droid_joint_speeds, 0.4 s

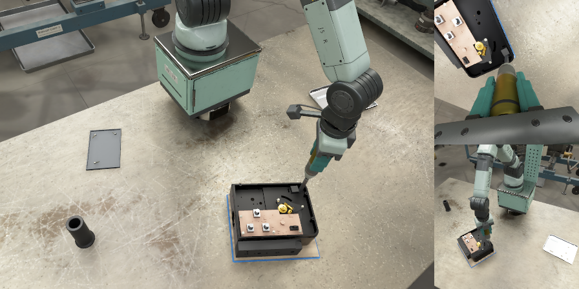R joints 9 34 13 105 -7 42 -37, 472 -11 220, -1 5 -100, -70 71 4, 33. Camera 662 -489 829, -46 40 -80, 57 82 8

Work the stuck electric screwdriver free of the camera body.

[0.00, 0.00, 0.00, 0.00, 0.00, 0.00, 0.00, 0.75]
